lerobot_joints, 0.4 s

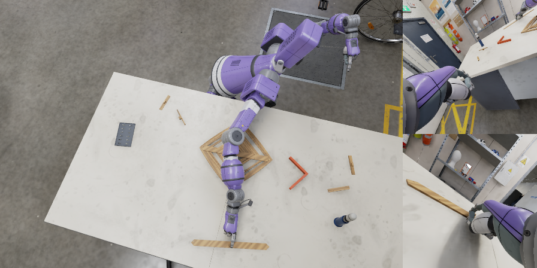R joints 107 107 -93 49 70 -24 51, 217 -924 -8, 6 -37 -93, 16 -91 37, 0, tips 33 78 94, 29 110 121, 6 41 64, -10 38 59. L joints 103 53 -16 114 98 -94 -4, 500 191 164, 11 -18 -98, -52 83 -21, 0, tips 32 -78 95, 29 -110 122, 6 -40 64, -10 -38 59. Torso joints 169. Base. Camera 198 -1124 1689, -18 36 -92, 93 38 -3
{"right_j1.pos": 107.0, "right_j2.pos": 107.0, "right_j3.pos": -93.1, "right_j4.pos": 49.0, "right_j5.pos": 70.0, "right_j6.pos": -23.8, "right_j7.pos": 51.0, "right_grip.pos": 0, "right_thumb_x.pos": 32.9, "right_thumb_y.pos": 78.0, "right_thumb_z.pos": 94.4, "right_index_x.pos": 28.9, "right_index_y.pos": 110.0, "right_index_z.pos": 121.3, "right_middle_x.pos": 5.7, "right_middle_y.pos": 40.8, "right_middle_z.pos": 64.5, "right_ring_x.pos": -10.0, "right_ring_y.pos": 37.9, "right_ring_z.pos": 58.8, "left_j1.pos": 102.8, "left_j2.pos": 52.7, "left_j3.pos": -15.6, "left_j4.pos": 113.6, "left_j5.pos": 98.4, "left_j6.pos": -93.8, "left_j7.pos": -4.5, "left_grip.pos": 0, "left_thumb_x.pos": 32.4, "left_thumb_y.pos": -77.7, "left_thumb_z.pos": 94.6, "left_index_x.pos": 28.6, "left_index_y.pos": -109.9, "left_index_z.pos": 121.7, "left_middle_x.pos": 5.5, "left_middle_y.pos": -40.5, "left_middle_z.pos": 63.6, "left_ring_x.pos": -10.0, "left_ring_y.pos": -37.9, "left_ring_z.pos": 59.0, "t1.pos": 168.8, "forward.pos": 0.0, "left.pos": 0.0, "turn_left.pos": 0.0}

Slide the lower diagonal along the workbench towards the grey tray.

{"right_j1.pos": 107.0, "right_j2.pos": 107.0, "right_j3.pos": -93.1, "right_j4.pos": 49.0, "right_j5.pos": 70.0, "right_j6.pos": -23.8, "right_j7.pos": 51.0, "right_grip.pos": 0, "right_thumb_x.pos": 33.0, "right_thumb_y.pos": 78.0, "right_thumb_z.pos": 94.3, "right_index_x.pos": 28.8, "right_index_y.pos": 109.5, "right_index_z.pos": 121.2, "right_middle_x.pos": 5.4, "right_middle_y.pos": 40.6, "right_middle_z.pos": 65.2, "right_ring_x.pos": -10.0, "right_ring_y.pos": 38.0, "right_ring_z.pos": 59.5, "left_j1.pos": 102.8, "left_j2.pos": 52.7, "left_j3.pos": -15.6, "left_j4.pos": 113.7, "left_j5.pos": 98.4, "left_j6.pos": -93.8, "left_j7.pos": -4.4, "left_grip.pos": 0, "left_thumb_x.pos": 32.4, "left_thumb_y.pos": -78.1, "left_thumb_z.pos": 95.1, "left_index_x.pos": 28.8, "left_index_y.pos": -109.0, "left_index_z.pos": 121.5, "left_middle_x.pos": 5.5, "left_middle_y.pos": -40.5, "left_middle_z.pos": 63.5, "left_ring_x.pos": -10.0, "left_ring_y.pos": -38.0, "left_ring_z.pos": 58.9, "t1.pos": 168.8, "forward.pos": -7.5, "left.pos": 4.8, "turn_left.pos": 0.0}
